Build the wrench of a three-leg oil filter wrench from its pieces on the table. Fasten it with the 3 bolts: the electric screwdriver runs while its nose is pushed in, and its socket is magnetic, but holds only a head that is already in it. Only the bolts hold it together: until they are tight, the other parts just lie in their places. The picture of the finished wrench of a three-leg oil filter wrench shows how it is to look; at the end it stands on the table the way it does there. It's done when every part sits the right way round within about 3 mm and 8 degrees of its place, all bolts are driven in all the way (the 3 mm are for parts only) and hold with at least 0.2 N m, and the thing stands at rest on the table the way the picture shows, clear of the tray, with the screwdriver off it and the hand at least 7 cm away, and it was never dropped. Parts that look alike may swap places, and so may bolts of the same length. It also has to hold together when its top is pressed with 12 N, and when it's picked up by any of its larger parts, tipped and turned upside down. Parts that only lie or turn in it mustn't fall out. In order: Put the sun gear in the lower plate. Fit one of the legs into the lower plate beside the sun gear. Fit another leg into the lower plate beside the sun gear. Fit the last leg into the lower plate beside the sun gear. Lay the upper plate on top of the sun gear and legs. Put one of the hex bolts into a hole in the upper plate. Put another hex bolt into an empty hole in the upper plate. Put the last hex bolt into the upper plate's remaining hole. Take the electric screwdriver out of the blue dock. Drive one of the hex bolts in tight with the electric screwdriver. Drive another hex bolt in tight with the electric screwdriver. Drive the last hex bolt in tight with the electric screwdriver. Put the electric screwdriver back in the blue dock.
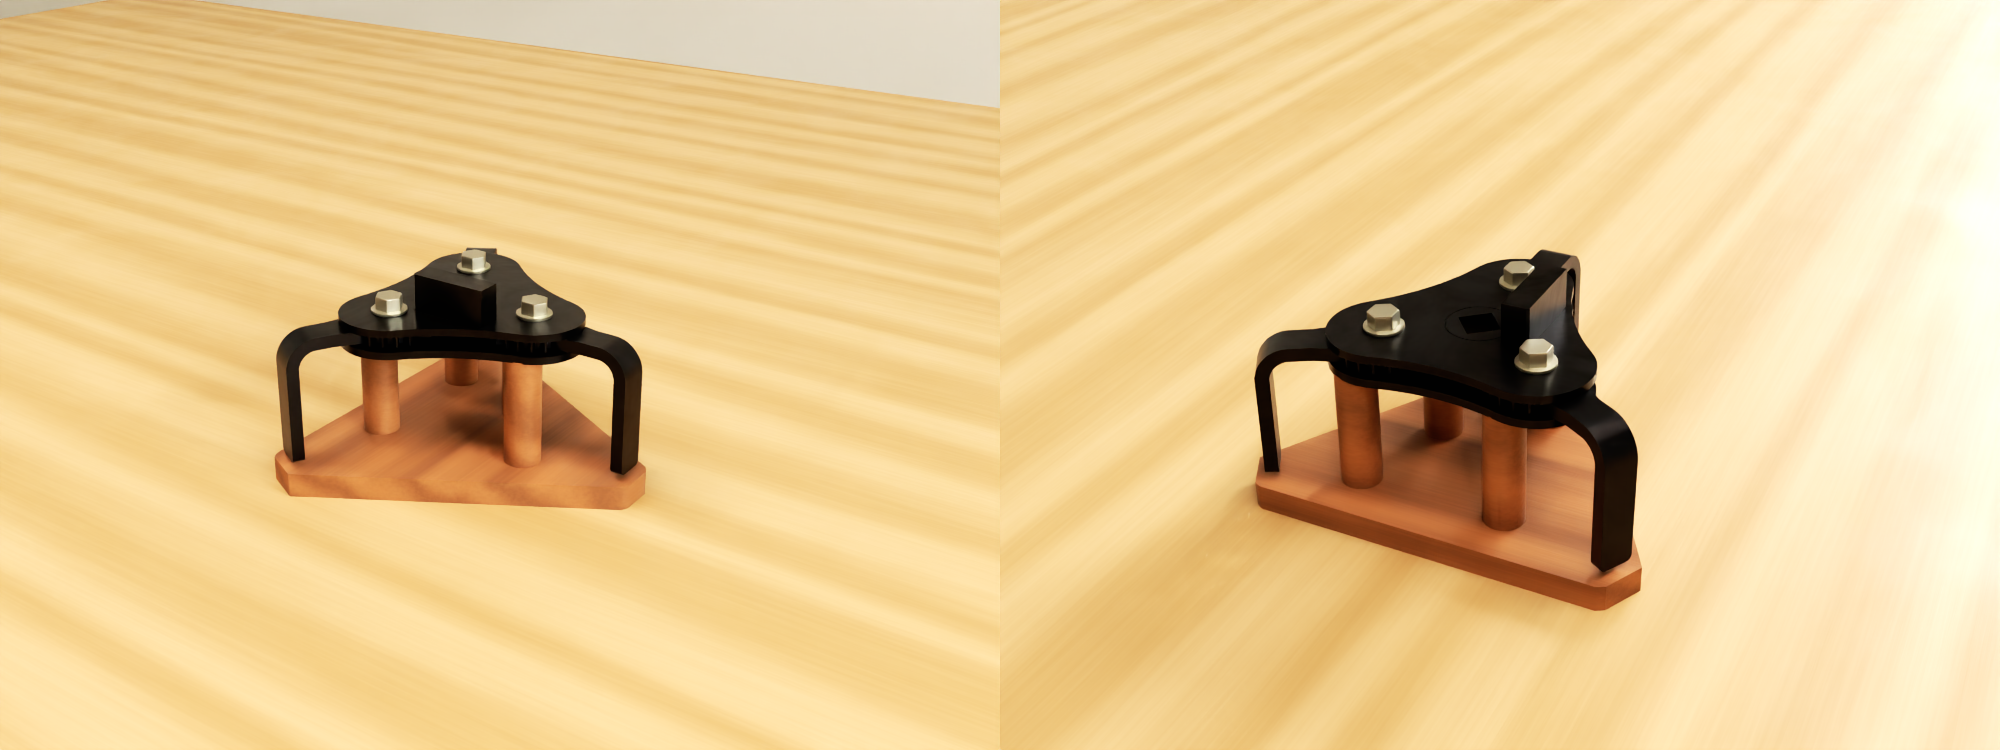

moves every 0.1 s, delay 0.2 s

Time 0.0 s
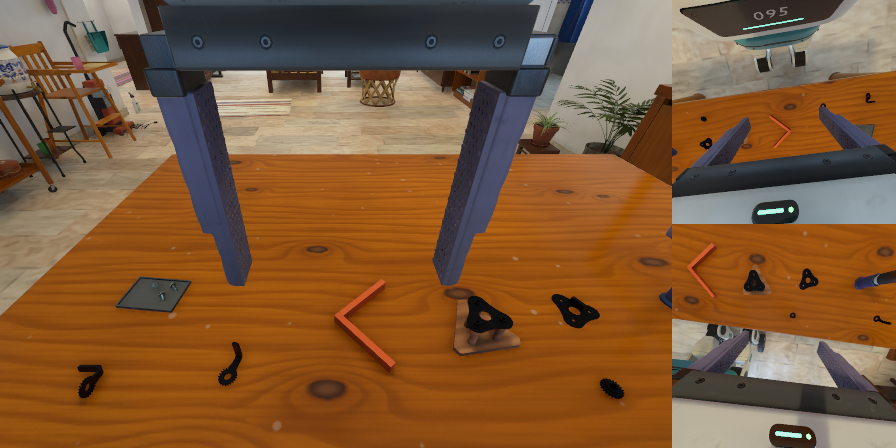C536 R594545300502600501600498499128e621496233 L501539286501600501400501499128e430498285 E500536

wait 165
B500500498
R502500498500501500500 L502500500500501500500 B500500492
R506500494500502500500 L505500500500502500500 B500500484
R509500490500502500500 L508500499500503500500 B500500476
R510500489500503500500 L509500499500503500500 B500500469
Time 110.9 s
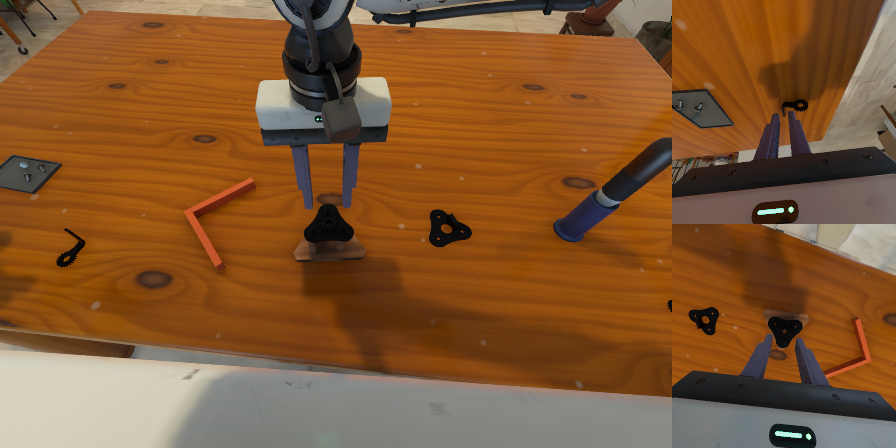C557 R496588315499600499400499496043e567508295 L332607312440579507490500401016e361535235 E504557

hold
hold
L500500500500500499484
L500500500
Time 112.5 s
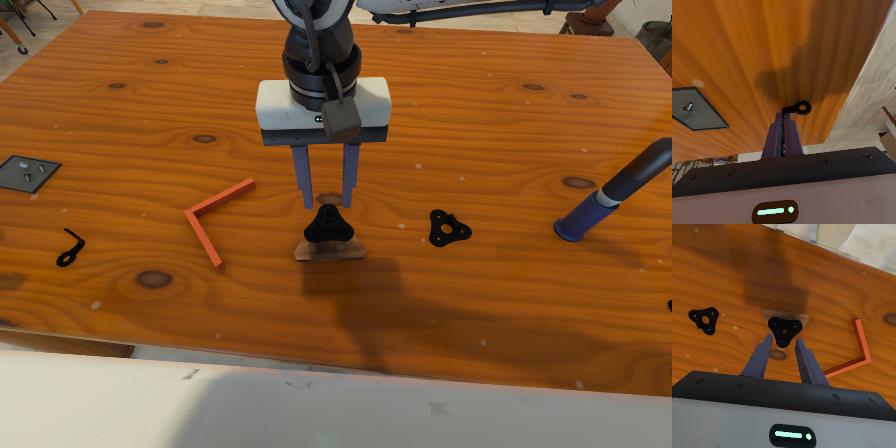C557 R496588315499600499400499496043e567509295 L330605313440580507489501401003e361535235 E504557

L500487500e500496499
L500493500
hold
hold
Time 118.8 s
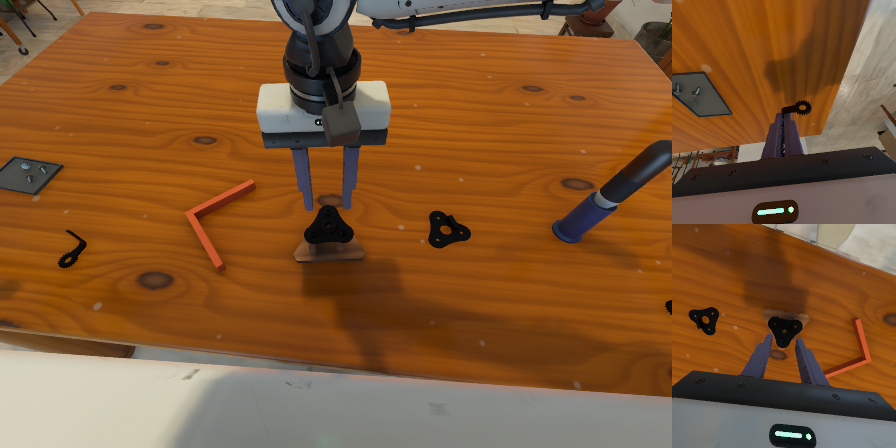C557 R496589315499600499400499496043e567509295 L330600312440580507490501401003e361536234 E504557

R524483494500495500500 L527483506501500493500
R536485491500492500500 L540483508501500489500
R544489489500490500500 L548487510502500487500
R546492488500489500500 L552492511502500486500
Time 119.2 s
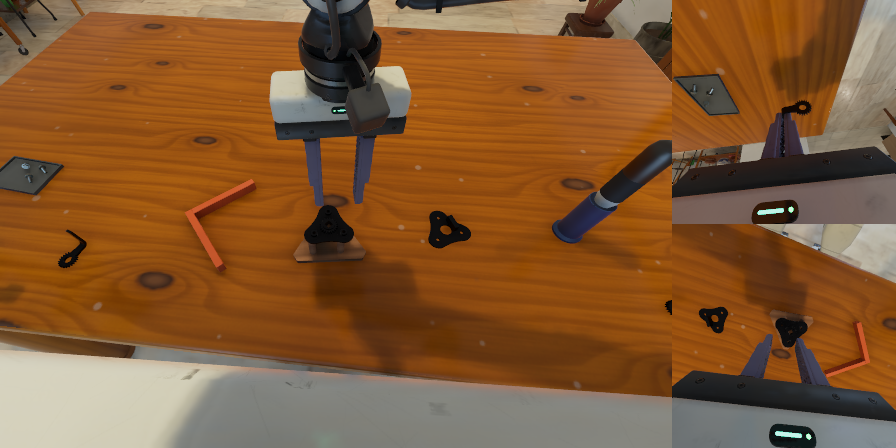C556 R504584313499600499400499490043e578506292 L339594315447584509489503401003e361534235 E504557

R547495488499489500500 L554496511502501485500
R548496488499489499500 L554497511502501485500
R548497488500489499500 L554498512502500485500
R548498488500489499500 L554499513502500485500
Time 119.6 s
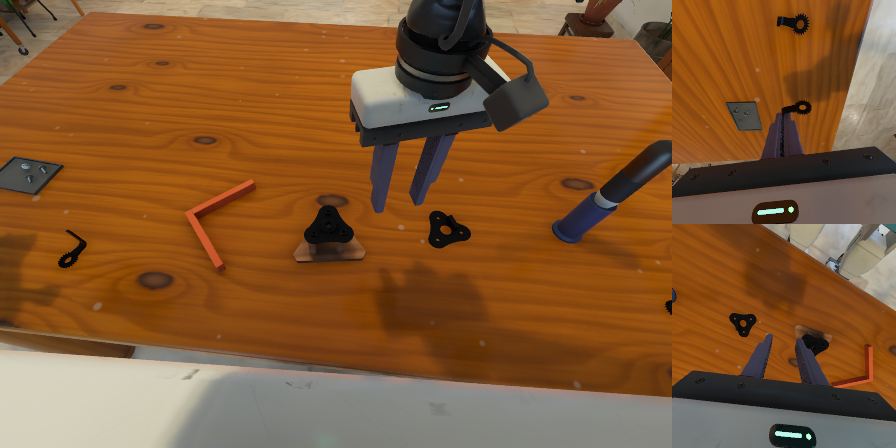C557 R525581308498600499404498474043e598507283 L362591319466593512489509401003e362531241 E504557

R549500489499489500500 L554498513502501485500
R549501490499489500500 L554497511502501485500
R548502489499489499500 L554497511502501485500
R548502488500489499500 L555499511501500485500
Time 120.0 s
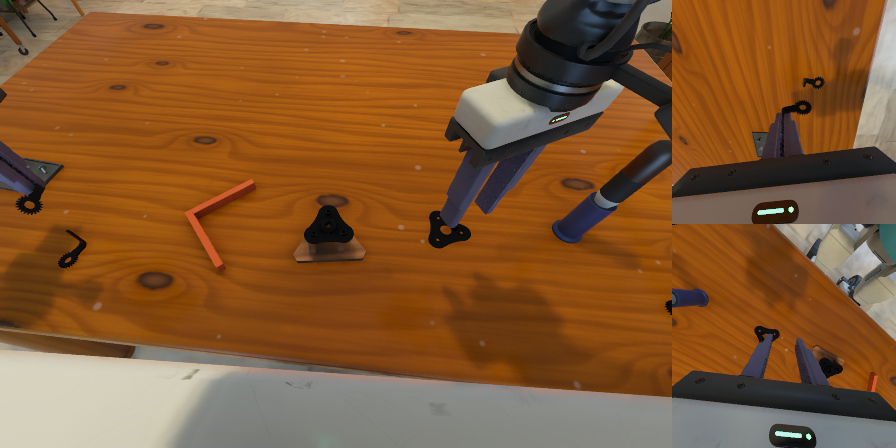C557 R546580303498600499410498457043e617512269 L386591325487598515491514401003e364528248 E504557

R547503489500489499500e526513460 L555500511501500485500
R547504489499489499500 L555500511502501485500e506495515
R547504488499489499500 L554501511502501485500
R548504488500489499500 L554501510502500485500
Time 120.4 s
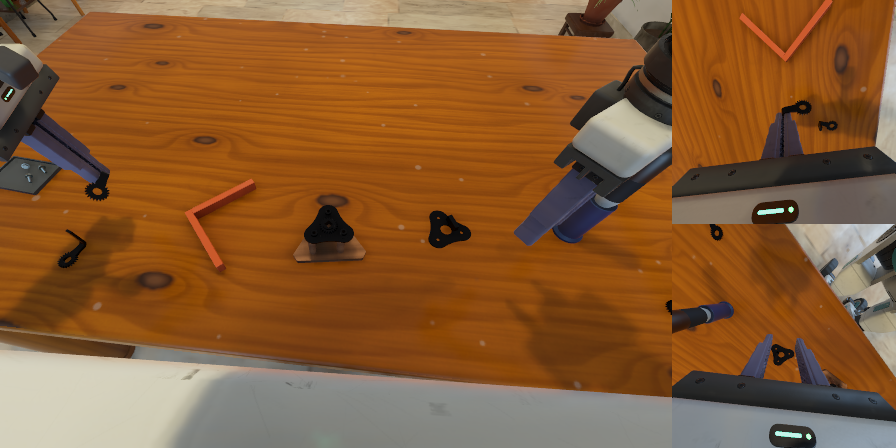C557 R567580298499600499418498443043e629518251 L411590330509598517494517402003e366525255 E504557

R548505488500489499500 L554502509501500485500
R547506489500489499500 L554501508501501485500
R547507489500489499500 L554501509502501485500
R547507489500489499500 L554501509502501485500e509501517
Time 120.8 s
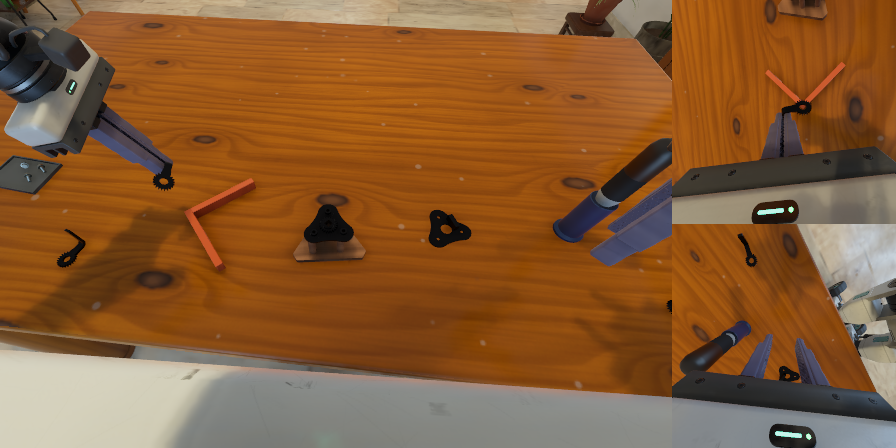C556 R588583293499600498429498429043e636527232 L435591334530594518498520402003e370525263 E504557

R547508488500489499500 L554503508501501485500
R547509488499489499500 L553506507501500485500
R547511488499489499500 L554507507501500485500
R546513488500490499500 L554506507501501485500e515509521
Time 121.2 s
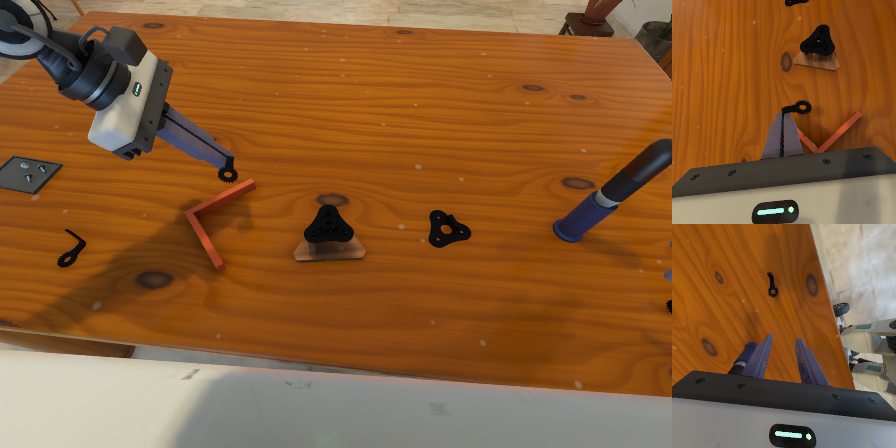C556 R609586288499600498442498419043e637534217 L460592338550584519501521402003e375527272 E504557

R544516489500490499500 L552509504501501486500
R540518491500491499500 L548512501501500487500
R528517494500493499500 L534512499501500490500
R515516496500496500500 L517510497501500495500
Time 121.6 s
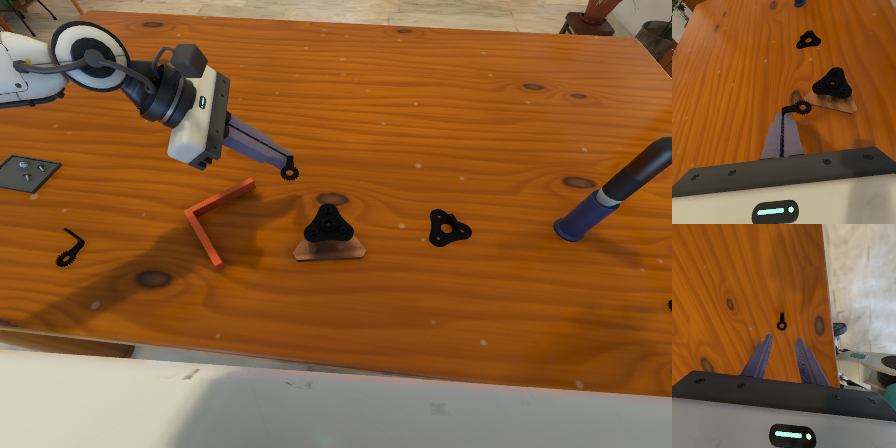C557 R629592283500600498455498410043e635537208 L483595340567572519505521402003e382531282 E504557

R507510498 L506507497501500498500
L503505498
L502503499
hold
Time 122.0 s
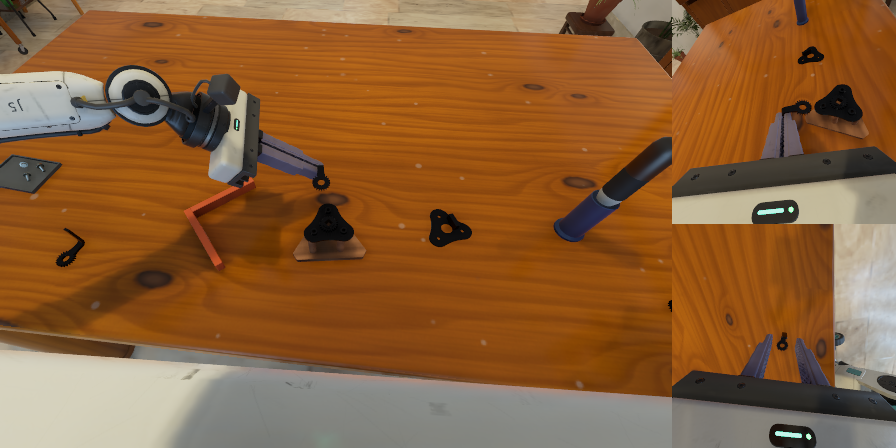C556 R636598281500600497460498408043e635537206 L491599339572566519506521403003e383534283 E504557

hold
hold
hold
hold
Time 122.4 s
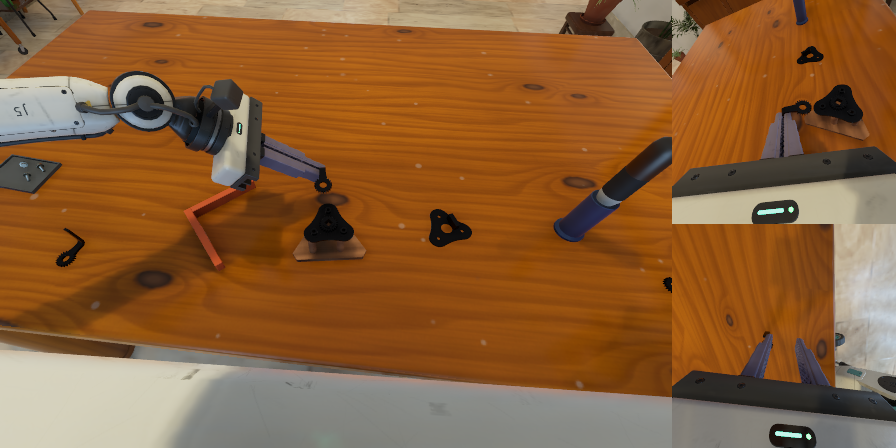C557 R635597281500600498460498408043e635537206 L492600338572566519506521403003e383534283 E504557

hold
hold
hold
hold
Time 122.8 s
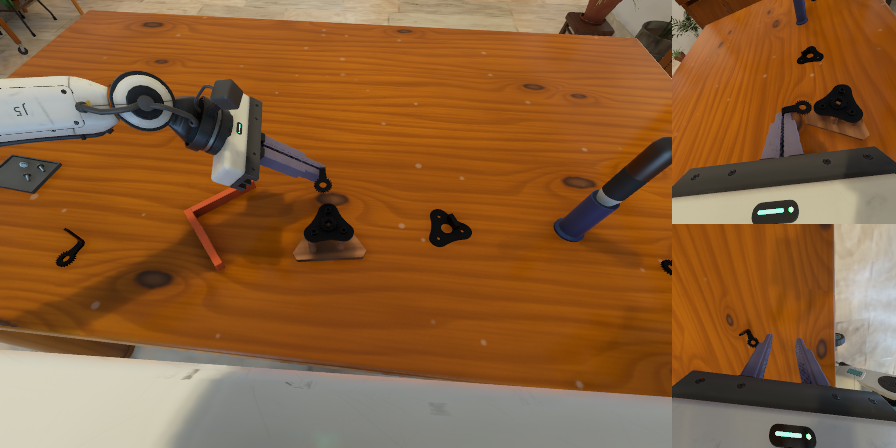C557 R635597281500600498460498408043e635537206 L492600338572567519506521403003e383534283 E504557

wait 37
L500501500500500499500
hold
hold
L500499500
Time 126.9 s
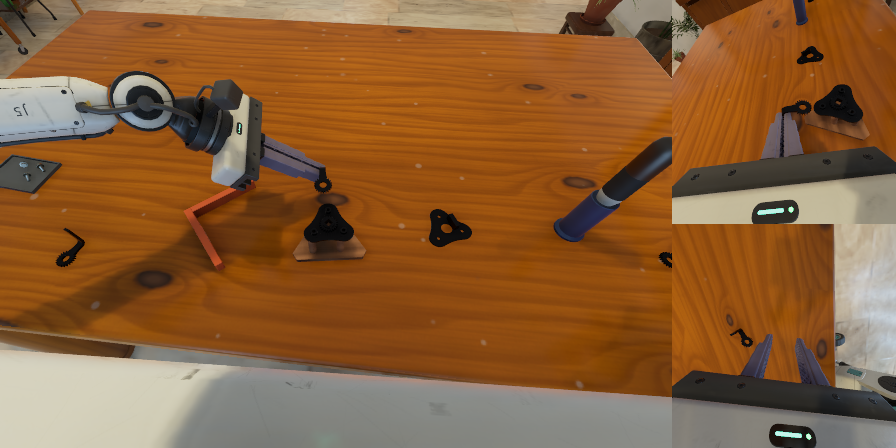C557 R635597281500600498460498408043e635537206 L491600338573566519506521403003e383535283 E504557

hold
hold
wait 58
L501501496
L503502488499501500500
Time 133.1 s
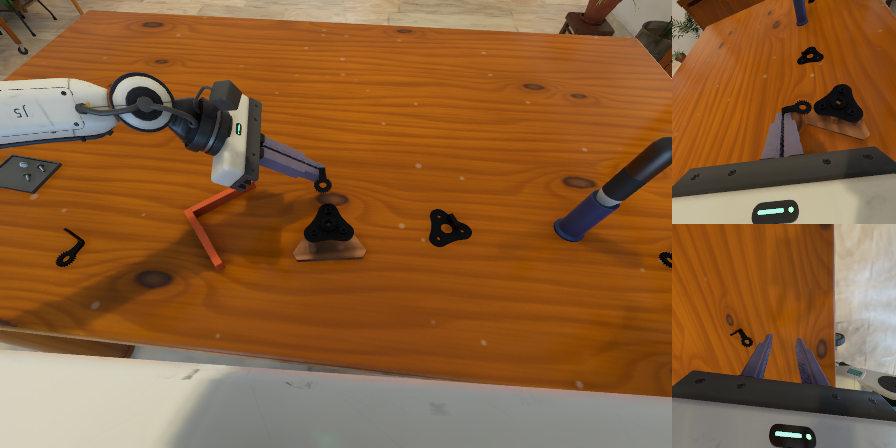C557 R635597281500600498460498408043e635537206 L491600338573566519507521403003e383535283 E504557

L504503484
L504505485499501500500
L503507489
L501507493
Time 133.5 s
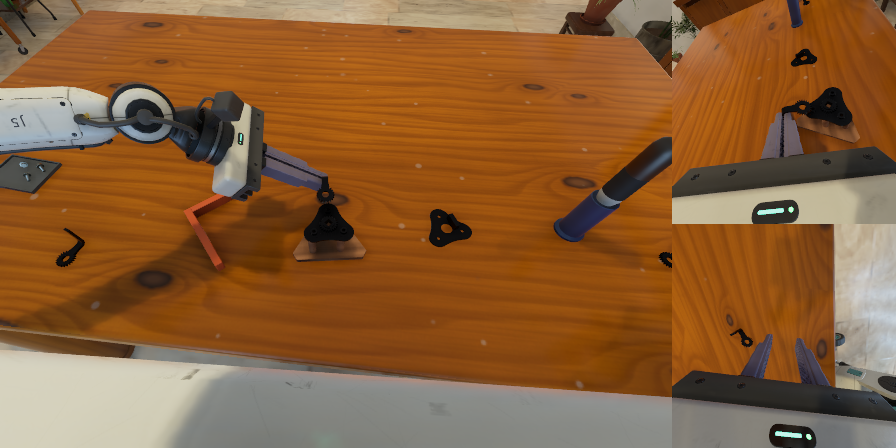C556 R635597281500600498460498408043e635537206 L493601333573566518505520402003e383534282 E504557

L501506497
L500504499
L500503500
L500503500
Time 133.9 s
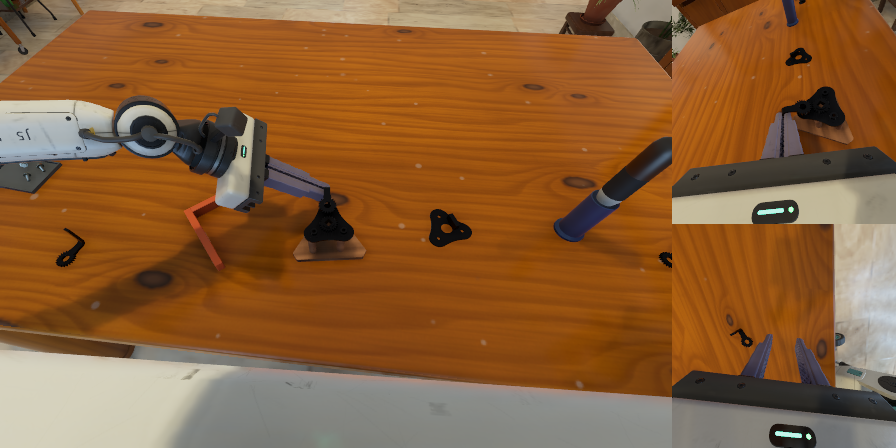C557 R635597281500600498460498408043e635537206 L494604331573566517505520402003e383535282 E504557

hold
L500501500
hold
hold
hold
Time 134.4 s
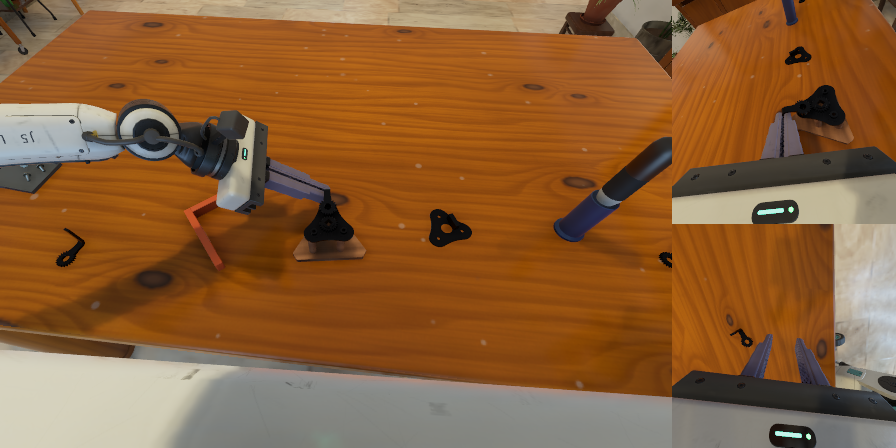C556 R635597281500600498460498408043e635537206 L494605331573566517505520402003e383536282 E504557

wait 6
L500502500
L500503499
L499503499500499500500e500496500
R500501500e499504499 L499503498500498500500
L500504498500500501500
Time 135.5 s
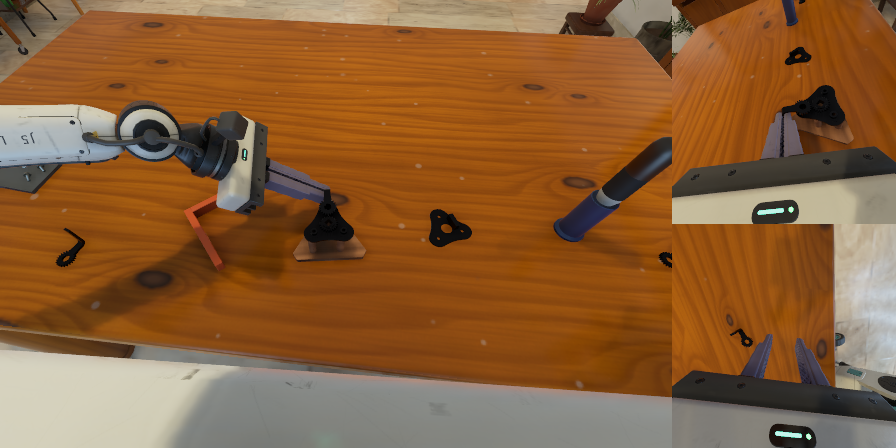C557 R635598281500600498460498408043e635537206 L494606331573566517506519402003e383536282 E504557

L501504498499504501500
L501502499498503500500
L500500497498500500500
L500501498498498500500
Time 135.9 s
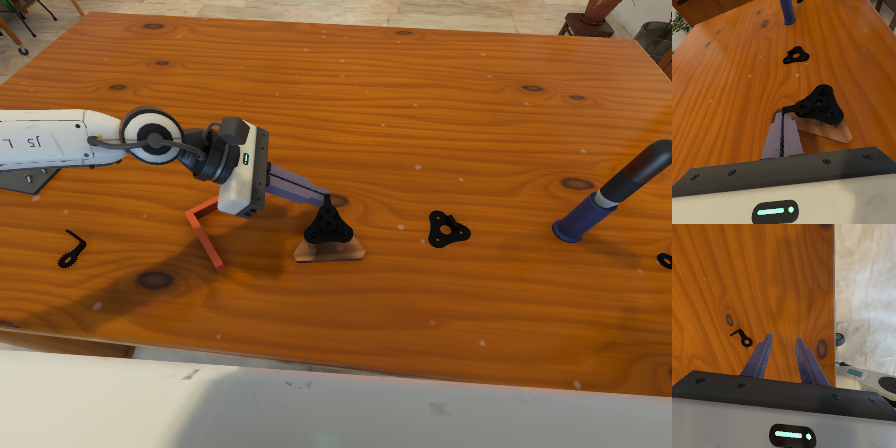C557 R635599281500600498460498408043e635539206 L494607330574566514504517402003e383537283 E504557

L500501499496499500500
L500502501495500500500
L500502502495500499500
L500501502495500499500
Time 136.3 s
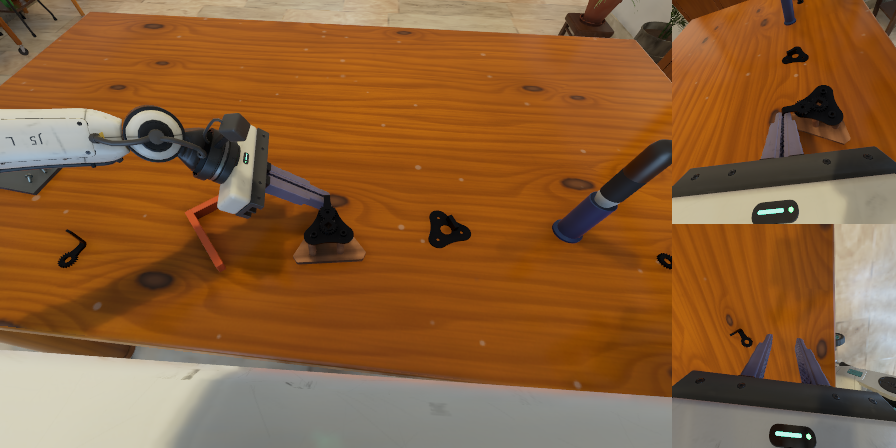C557 R635599281500600498460498408043e635539206 L494608329573567512505512401003e384538283 E504557

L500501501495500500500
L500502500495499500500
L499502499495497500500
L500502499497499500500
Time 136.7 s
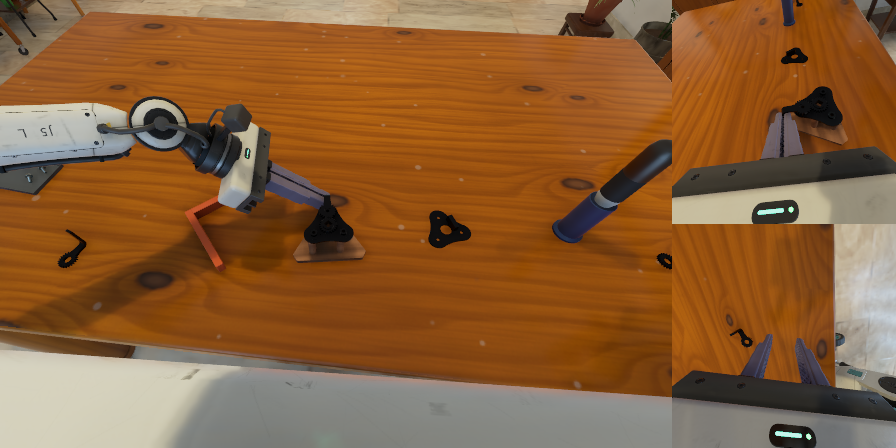C556 R635599281500600498460498408043e635539206 L494608329574567506505504400003e385539284 E504557

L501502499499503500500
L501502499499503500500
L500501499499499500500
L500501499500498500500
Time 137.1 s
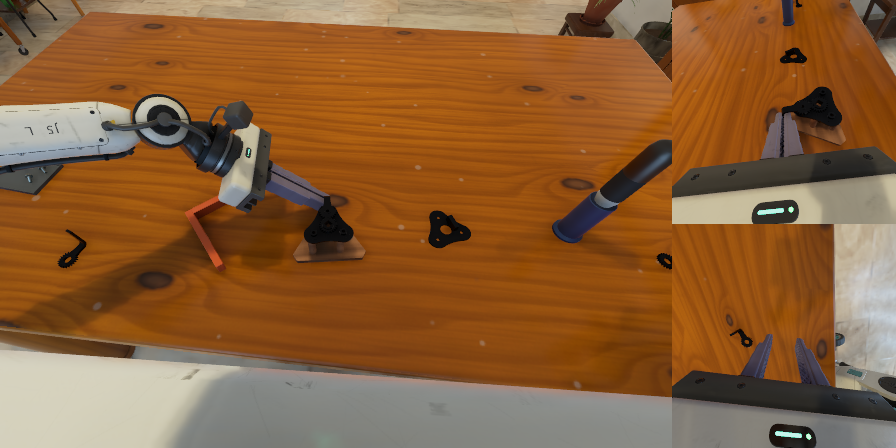C557 R635599281500600498460498408043e635539206 L494609329574567503504500400003e385540285 E504557

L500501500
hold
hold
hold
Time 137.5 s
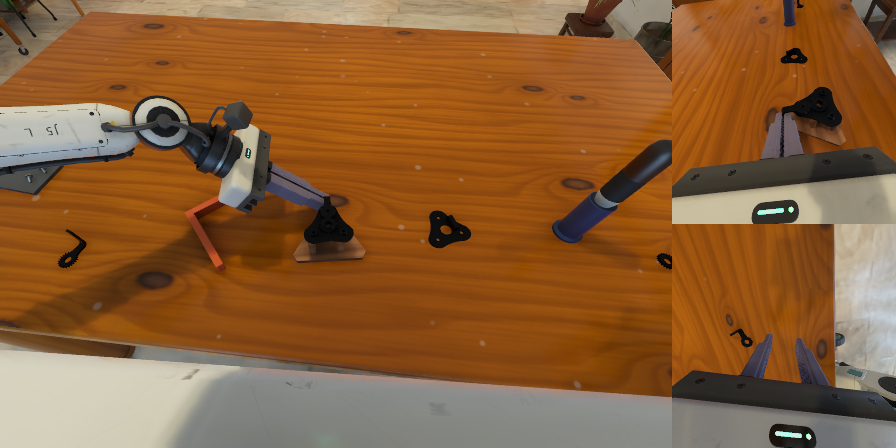C556 R635599281500600498460498408043e635539206 L494609329574567504506500400003e385540284 E504557

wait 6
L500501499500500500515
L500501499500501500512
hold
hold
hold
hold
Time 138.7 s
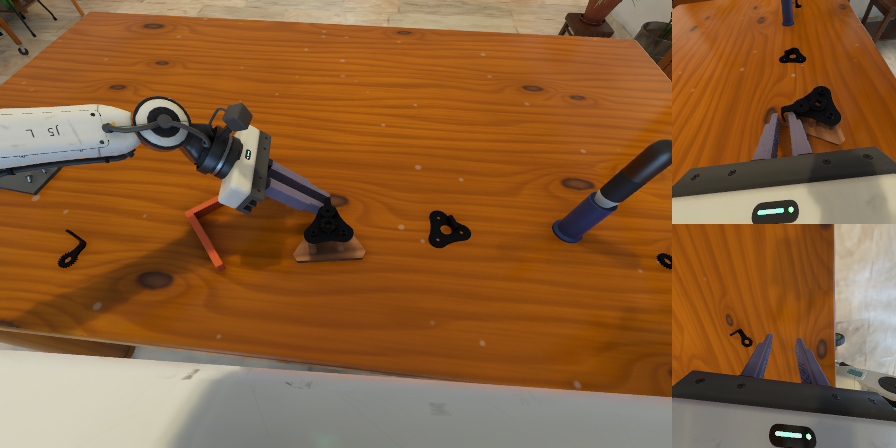C557 R635599281500600498460498408043e635539206 L494609328574567503505500400015e385541284 E504557

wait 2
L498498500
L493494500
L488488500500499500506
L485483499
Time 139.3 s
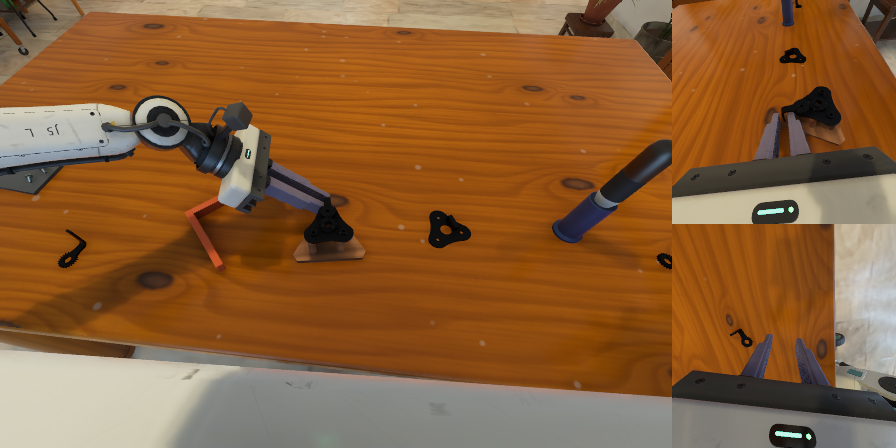C557 R635599281500600498460498408043e635539206 L493609328574567504505500400015e384540283 E504557

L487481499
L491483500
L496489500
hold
